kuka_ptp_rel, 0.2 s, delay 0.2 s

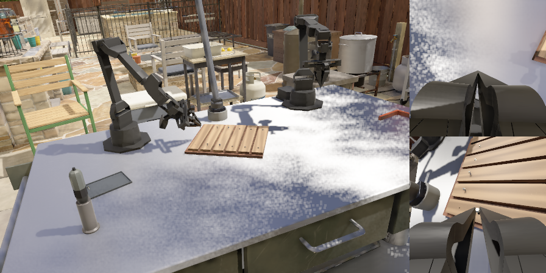R joints 44 -8 145 72 37 -79, 199 -171 73, -11 70 -70, 89 -25 -39, 6. L joints 24 -16 114 0 77 -1, 327 352 188, 8 -4 -100, -41 -91 0, 0. Camera 1384 -551 574, -86 29 -41, 35 93 -8

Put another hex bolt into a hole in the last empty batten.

R: PTP_REL {A1 3.96, A2 2.46, A3 -1.62, A4 1.44, A5 0.87, A6 -11.66}
R: GRIP(1.5)
